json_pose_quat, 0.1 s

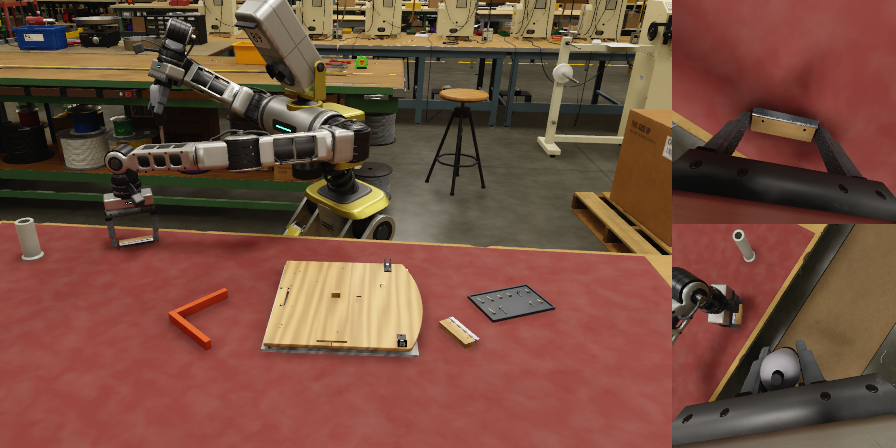R 398 -190 292, 43 -1 -90, 0 -100 0, 33. L 559 -17 15, -1 0 -100, 96 -28 -1, 88. Base. Camera 938 1259 628, -57 -71 -42, -78 63 0
{"right": {"position": [0.398, -0.190, 0.292], "rotation": [0.003, 0.976, -0.001, 0.219], "gripper": 0.033}, "left": {"position": [0.559, -0.017, 0.015], "rotation": [0.002, -0.799, -0.601, 0.002], "gripper": 0.088}, "base": [0.000, 0.000, 0.000]}

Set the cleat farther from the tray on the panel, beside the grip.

{"right": {"position": [0.398, -0.190, 0.293], "gripper": 0.023}, "left": {"rotation": [0.001, -0.800, -0.601, 0.002], "gripper": 0.085}}
